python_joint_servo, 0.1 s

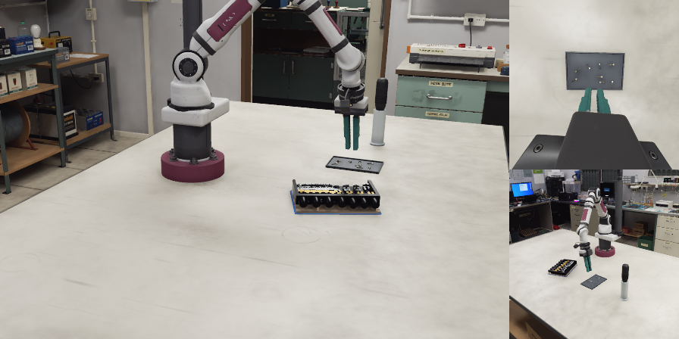R joints -18 37 104 9 40 -94, 393 176 73, 4 21 -98, 100 -8 2, 10. Camera 661 -1350 532, -32 89 -33, 94 34 1
arm.servo_j([-0.312, 0.651, 1.815, 0.165, 0.701, -1.637])
arm.gripper.move(0.010)

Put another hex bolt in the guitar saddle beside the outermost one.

arm.servo_j([-0.380, 0.712, 1.722, 0.044, 0.781, -1.793])
